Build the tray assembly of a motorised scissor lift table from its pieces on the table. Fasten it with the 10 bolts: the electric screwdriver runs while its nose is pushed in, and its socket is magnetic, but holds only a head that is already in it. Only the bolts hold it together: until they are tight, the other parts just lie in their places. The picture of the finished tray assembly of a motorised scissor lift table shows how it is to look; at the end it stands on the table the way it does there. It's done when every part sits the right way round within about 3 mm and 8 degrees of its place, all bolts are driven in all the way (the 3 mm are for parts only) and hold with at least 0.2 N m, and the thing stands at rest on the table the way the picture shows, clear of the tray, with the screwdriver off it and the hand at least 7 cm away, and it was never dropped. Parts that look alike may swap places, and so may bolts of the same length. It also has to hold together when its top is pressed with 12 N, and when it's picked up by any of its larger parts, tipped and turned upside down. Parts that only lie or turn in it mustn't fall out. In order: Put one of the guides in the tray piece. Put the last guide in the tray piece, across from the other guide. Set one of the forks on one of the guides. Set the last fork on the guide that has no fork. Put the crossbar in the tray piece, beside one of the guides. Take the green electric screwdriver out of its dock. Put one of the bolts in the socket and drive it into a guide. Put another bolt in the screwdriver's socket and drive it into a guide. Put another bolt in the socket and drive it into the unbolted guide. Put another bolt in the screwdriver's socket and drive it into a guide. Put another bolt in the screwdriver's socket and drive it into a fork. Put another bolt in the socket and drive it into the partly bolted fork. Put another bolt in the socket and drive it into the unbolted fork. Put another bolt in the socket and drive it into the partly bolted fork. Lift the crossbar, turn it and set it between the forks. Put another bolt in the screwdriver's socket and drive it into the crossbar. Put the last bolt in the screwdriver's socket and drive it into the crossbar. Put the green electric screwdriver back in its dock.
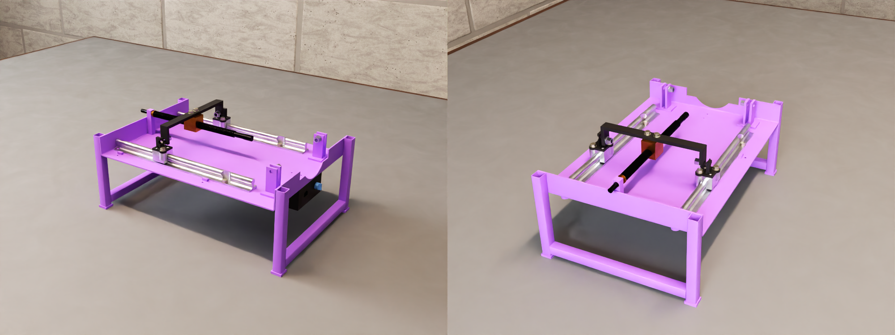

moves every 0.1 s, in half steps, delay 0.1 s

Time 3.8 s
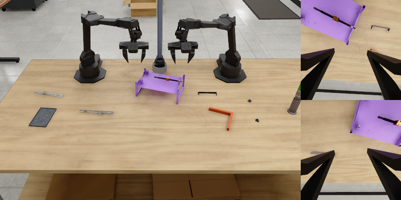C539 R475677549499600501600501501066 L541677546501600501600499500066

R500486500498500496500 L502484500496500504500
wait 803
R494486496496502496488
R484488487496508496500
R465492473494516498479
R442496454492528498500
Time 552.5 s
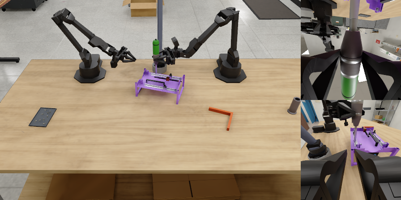C539 R474701596591526467466500406015 L504691577404502471529497404036

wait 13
R504490498500500496503
R507488484504508494500 L498490498498500502500
R511484464510518492496 L500500498500500502500
R512476436520534485500 L500506498500500500500
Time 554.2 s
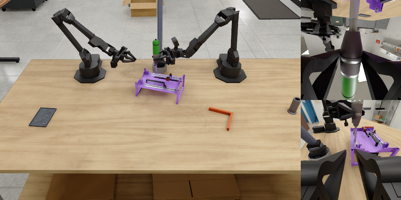C539 R474701595591526466465502406017 L504691577404502471529497404036

R509468414527546479500 L500508498
R502462390535558473500 L500508498
R494462370539568467500 L500508498500500498500
R481462359541574463500
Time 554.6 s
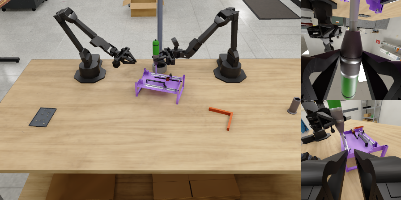C539 R474698582582525448444520420013 L504691577404502471529497404036

R471466353541578459503 L502510500
R457468353539578457500
R445472358536580455496 L502512500
R431476360532580453500 L502514500500500496500
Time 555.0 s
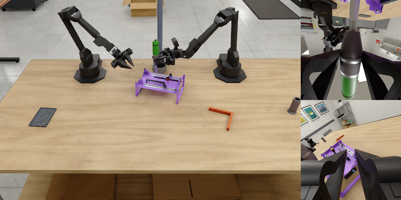C539 R469695559560525424424549457016 L504691577404502471529497404036

R423482367530580451500 L502514500
R414486373526582449500 L502514500
R406490381524582447500 L502516500
R400492391522582447500
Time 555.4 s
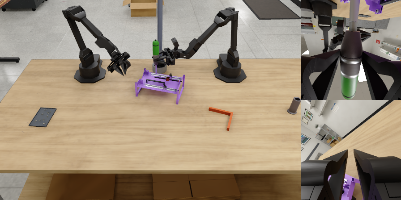C539 R456694538528529409430572502011 L504692577404502471529497404036

R392496400518582445500 L502516500
R389500410516584445500
R385504420512584446500 L502516500
R384508430510584446500
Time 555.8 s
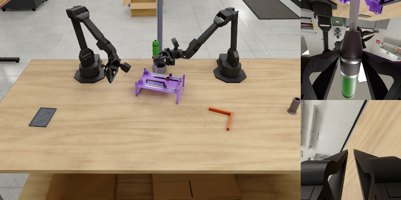C539 R438696523495537407463585536011 L504692577404502471529496404036

R382512438508584446500
R380514448504584446500
R380516456502586448500
R385518466500586448500 L502516500
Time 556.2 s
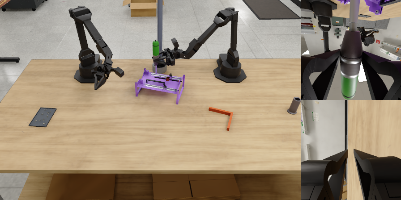C539 R419699514466548419509587548011 L504692577404502471529496404036

R387520472498586448500
R391522480496586448500
R393524484494588450500 L502516500
R398526490492588452500
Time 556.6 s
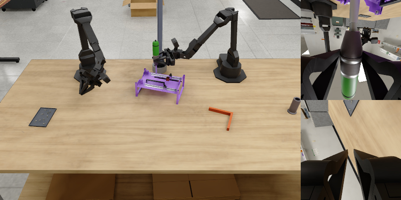C539 R401704510447561441553578534011 L504692577404502471529496404036

R402526493490588452500
R406526497490588454500 L502516500
R410526499488588454500
R414526501488588454500 L502516500
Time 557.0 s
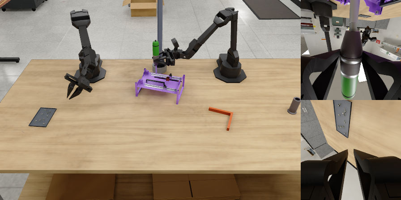C539 R387710510442572463577563503011 L504692577404502471529496404036

R420526503486588454500
R424526503486588456500 L502516500
R428524502486588456500
R430522500487588458500 L502518500
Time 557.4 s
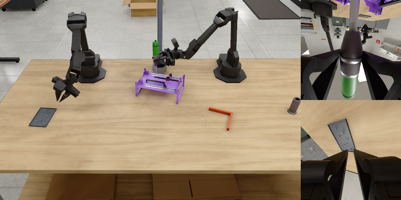C539 R372716512451586489580540454011 L504693577404502471529496404036

R432520498485590459500
R432518496485590459500
R432516496483590459500
R432512494483586459500 L502518500502500494500
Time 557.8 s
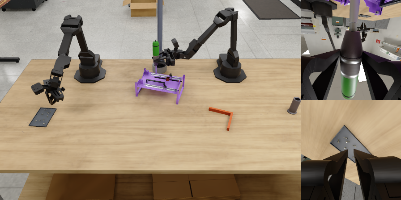C539 R361721513470595503554520418011 L504693577404502471529496404036

R434508490483584461500
R440508488485574465500
R448510488487564468500
R460526489489548476500
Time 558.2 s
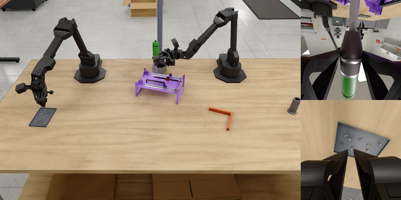C539 R351725513493600505514506401011 L504693577404502471529496404036

R472542493491534482500
R484548493494520490500
R492542492
R498530496
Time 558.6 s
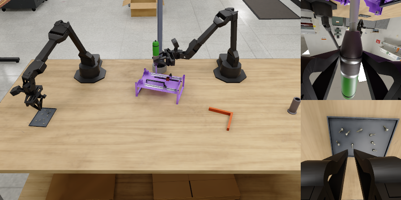C539 R346731512503600502496502400011 L504693577404502471529496404036

hold
R498496494
R498486492496500502500
R496484492
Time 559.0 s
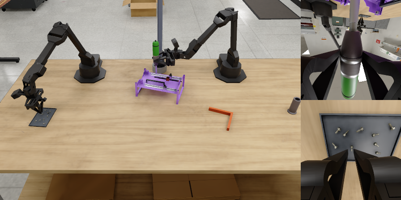C539 R346735512504600502495502400011 L504693577404502471529496404036

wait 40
R498484492
hold
hold
hold
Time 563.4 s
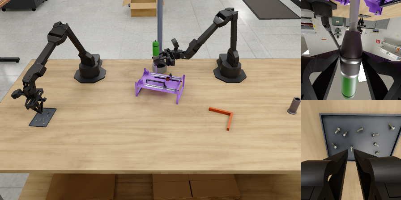C539 R346735512504600502495502400011 L504693577404502471529496404036

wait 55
R498490492 L504488500500500502500
R500502494498502502500 L506430500495500516500
R500514494 L508396500493500524500
R500520496 L506400500
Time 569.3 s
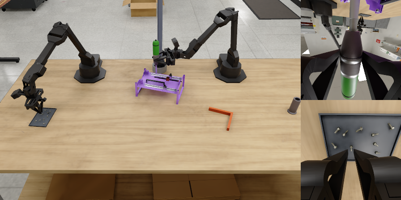C539 R346735512504600502494502400011 L504691577404501471529496404036

R500516498 L506412500
R500508498 L502440498494500514500
L500454498
L500456498
hold
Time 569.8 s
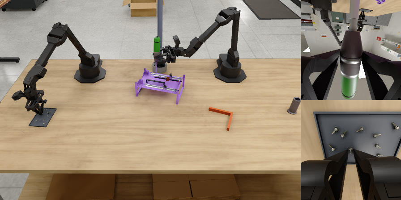C539 R346738512503600501494502400010 L504686578404497471529496404036

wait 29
R500498498
R498494496498500500489
hold
hold
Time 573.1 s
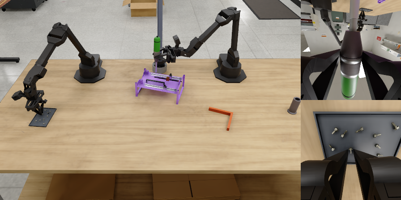C539 R346738512503600501494501400002 L504686578404497471529496404036

R498494498
hold
hold
hold
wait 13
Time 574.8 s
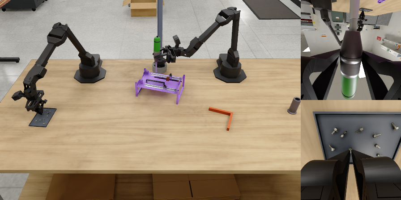C539 R346738512503600501494501400002 L504686578404497471529496404036

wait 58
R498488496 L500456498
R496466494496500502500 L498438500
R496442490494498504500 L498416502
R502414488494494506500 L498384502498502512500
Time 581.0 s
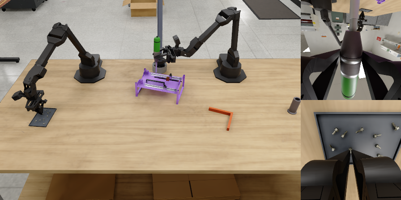C539 R346738512504600503494503400002 L504686577404499471529496404036

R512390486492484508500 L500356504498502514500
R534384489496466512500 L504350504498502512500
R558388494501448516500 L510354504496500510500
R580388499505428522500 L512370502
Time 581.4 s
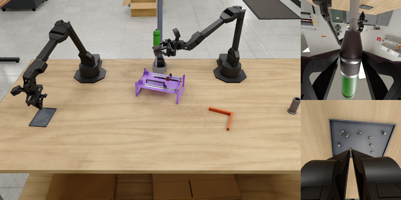C539 R350726512500600505508505400003 L504673578404500472528497404036

R592384503505416526500 L514388502496498510500
R598384511507410530500 L512410502
R599386517509408532500 L510428502
R595390521509408534500 L506444502496500512500
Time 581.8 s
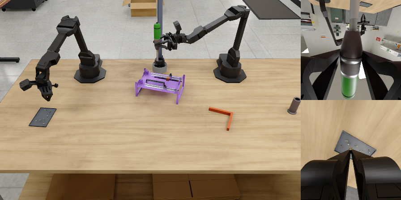C539 R366711513484598507553515417002 L505666578404501472528497404036

R593396525509408534500 L504452502498500510500
R589404525507410534500 L502454502
R587412523507410534500
R585422519507410536500
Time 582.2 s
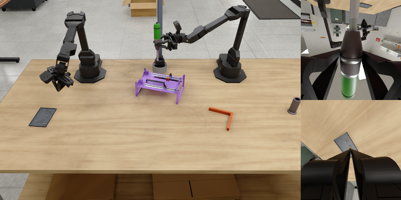C539 R381698517465594500584532456002 L505667578404502472528497404036

R583428517507410536500
R585436515505410536500
R584442513503410536500
R586448511503410536500
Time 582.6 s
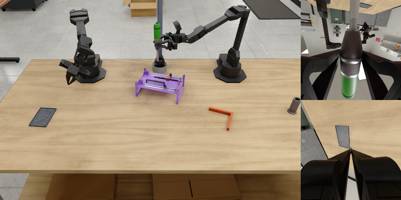C539 R395691519451586484586550504002 L505667578404502472528497404036

R588452507501410536500
R590452509501410536500
R592452511499410538500
R597452515499410540500
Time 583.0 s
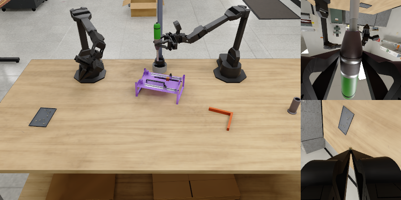C539 R410686520448577462561564546002 L505667578404502472528497404036

R599454519497412540500
R601452525495412542500
R603452528494414544500
R603450536492414544500
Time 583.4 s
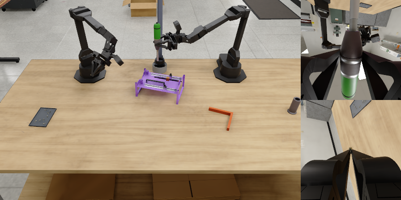C539 R426681524456566439514573567002 L505667578404502472528497404036

R605452540490414546500
R606456548488416546500
R608462552484416549500
R610470558480418549500
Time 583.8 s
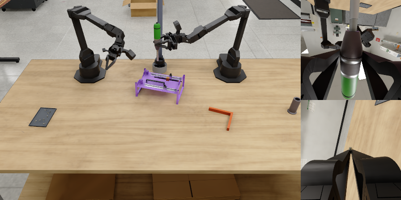C539 R444677531474553419462571559002 L505667578404502472528497404036

R612476564476420551500
R617490572474422551500
R619502580472422551500
R619516588470424549500
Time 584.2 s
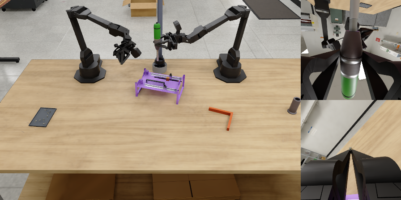C539 R462676542499538408423559525002 L505667578404502472528497404036

R615526592470428545500
R607534598469430541500
R600538603469432537500
R592544609469434535500
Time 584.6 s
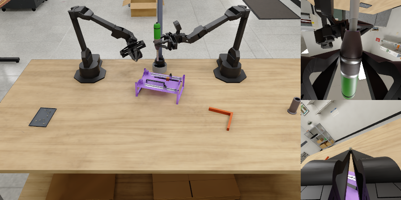C539 R479681557528527408409539484002 L505667578404502472528497404036

R584546613471436533500 L502452502496500512500
R574550618473436531500
R564550616473438529500
R560546602477444525500
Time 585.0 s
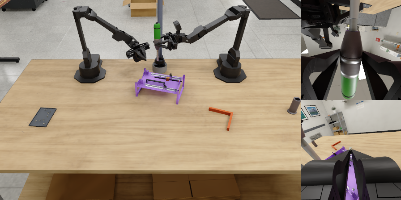C539 R491689573551521417414520453002 L505667578404502472528497404036

R559538576481454519500
R561522534486468510500
R564508496
R557496474496492498500
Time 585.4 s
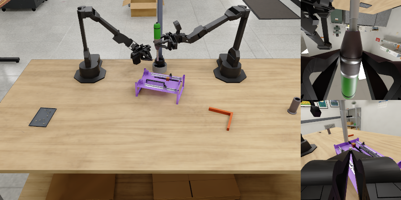C539 R499696585567520429427505432002 L505666578404502471528497404036

R547490466
R531488477498498496500
hold
R510484498
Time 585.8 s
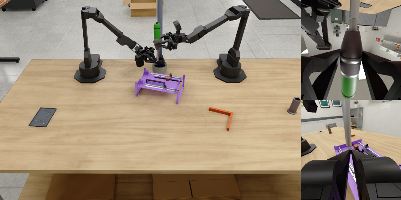C539 R505696580568520430428504431002 L505666578404502471528497404036

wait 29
R504484500
hold
hold
hold
hold
hold
hold
hold
hold
hold
hold
hold
hold
hold
hold
hold
hold
hold
hold
hold
hold
hold
hold
hold
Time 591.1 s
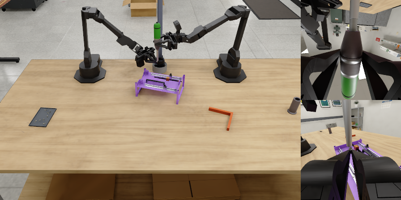C539 R506696580569520430428504431002 L505666578404502472528497404036

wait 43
L502458502
L498466500
L496470500496502510500
L494474500
L496472500
L500464498496500510500
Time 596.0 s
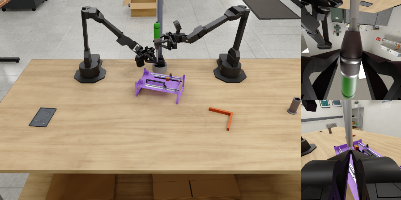C539 R506696580569520430428504431002 L504666578404501472528497404036

L502456498
hold
L504456498
hold
hold
hold
hold
hold
hold
hold
hold
L504458498
hold
L504460498
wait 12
L504458500
L506454500
L508446500
L510444500
L510442500494498512500
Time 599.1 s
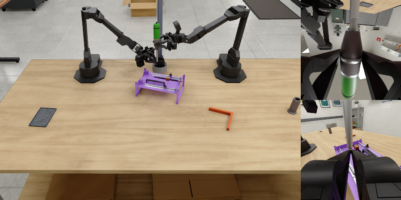C539 R506696580569520430428504431002 L504667578404502473527497404036

L508444500494498512500
L504450500
L502452502
hold
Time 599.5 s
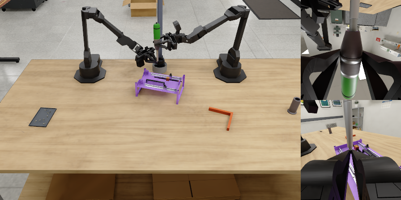C539 R506696580569520430428504431002 L505667578404502472528496404036

hold
hold
hold
hold
hold
hold
hold
hold
hold
L502454502498500512500
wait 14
L502458502
L498468502496502508500
R504480500498500494500 L496482500496502504500
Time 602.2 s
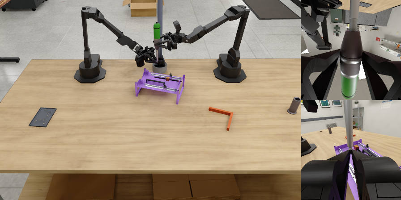C539 R506696580569520430428504431002 L505666578404501472528497404036

R506468500496500490500 L494500502496502498500
R508456500496500488500 L494516500496502494500
R508454500 L496514500498500494500
R510454500496498488500 L498514498
